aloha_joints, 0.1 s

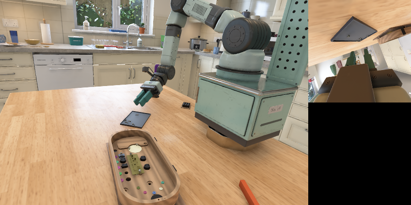R joints 88 64 13 121 77 46 11, 261 -306 73, 79 32 -53, -26 95 19, 28. Camera 606 414 370, -47 -81 -35, -87 48 7
[1.535, 1.109, 0.221, 2.114, 1.337, 0.809, 0.198, 0.30]

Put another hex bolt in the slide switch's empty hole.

[1.689, 1.199, 0.308, 2.277, 1.802, 0.857, -0.272, 0.30]
